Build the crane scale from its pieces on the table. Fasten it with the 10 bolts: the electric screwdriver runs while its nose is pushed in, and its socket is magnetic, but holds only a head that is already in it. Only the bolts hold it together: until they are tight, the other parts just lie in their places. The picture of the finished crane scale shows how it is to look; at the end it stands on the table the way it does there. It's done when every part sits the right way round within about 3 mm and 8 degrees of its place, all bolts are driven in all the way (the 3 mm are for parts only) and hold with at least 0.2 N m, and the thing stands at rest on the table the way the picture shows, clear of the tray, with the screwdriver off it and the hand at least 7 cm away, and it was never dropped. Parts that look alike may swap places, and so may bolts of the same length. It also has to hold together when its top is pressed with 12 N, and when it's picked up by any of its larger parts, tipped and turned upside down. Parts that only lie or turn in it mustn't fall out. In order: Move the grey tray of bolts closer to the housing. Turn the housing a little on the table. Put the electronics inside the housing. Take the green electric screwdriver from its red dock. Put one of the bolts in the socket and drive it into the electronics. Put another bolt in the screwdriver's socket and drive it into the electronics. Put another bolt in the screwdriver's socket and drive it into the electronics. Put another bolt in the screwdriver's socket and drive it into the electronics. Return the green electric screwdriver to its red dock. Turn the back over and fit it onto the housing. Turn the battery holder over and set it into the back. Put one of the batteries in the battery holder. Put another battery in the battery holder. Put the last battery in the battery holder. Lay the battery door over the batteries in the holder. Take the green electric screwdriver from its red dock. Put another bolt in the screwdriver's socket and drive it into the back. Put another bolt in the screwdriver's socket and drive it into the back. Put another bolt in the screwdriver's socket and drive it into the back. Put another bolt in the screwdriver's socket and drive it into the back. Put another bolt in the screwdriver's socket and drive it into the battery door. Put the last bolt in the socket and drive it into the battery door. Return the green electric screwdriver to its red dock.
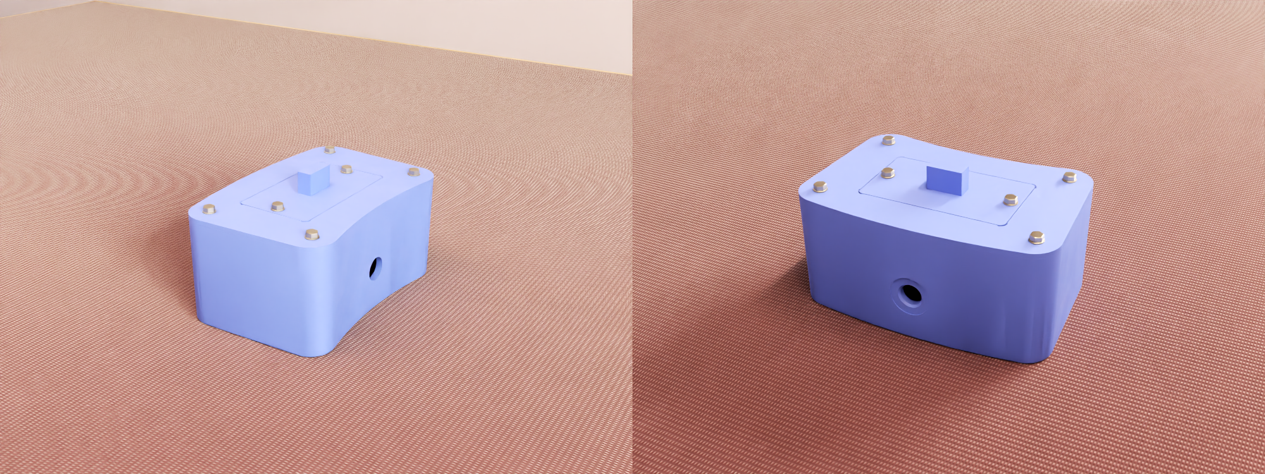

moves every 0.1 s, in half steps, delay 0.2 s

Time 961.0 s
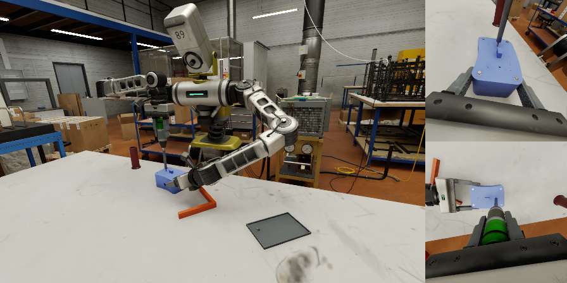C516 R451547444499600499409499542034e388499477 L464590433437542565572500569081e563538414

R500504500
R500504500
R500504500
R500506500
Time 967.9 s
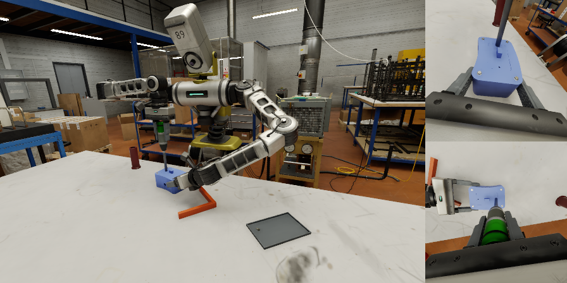C516 R451549444499600499409499542034e388501477 L464590433437542565572500569081e563538414

hold
hold
hold
hold
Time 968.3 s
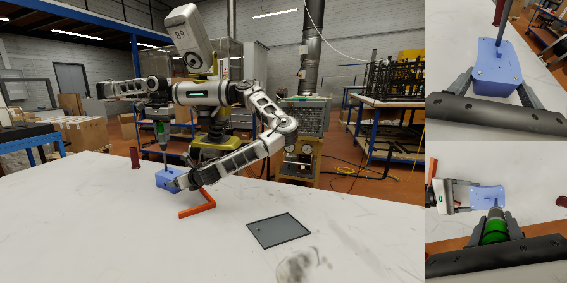C516 R451549444499600499409499542034e388501477 L464590433437542565572500569081e563538414

hold
hold
hold
hold
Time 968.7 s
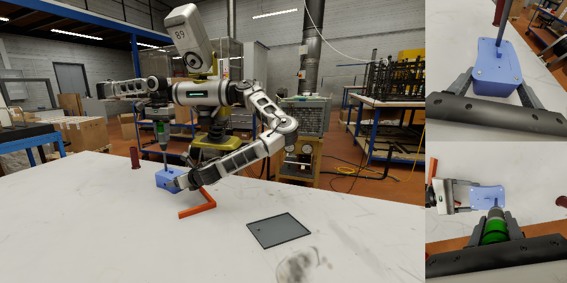C516 R451549444499600499409499542034e388501477 L464590433437542565572500569081e563538414

hold
hold
hold
hold
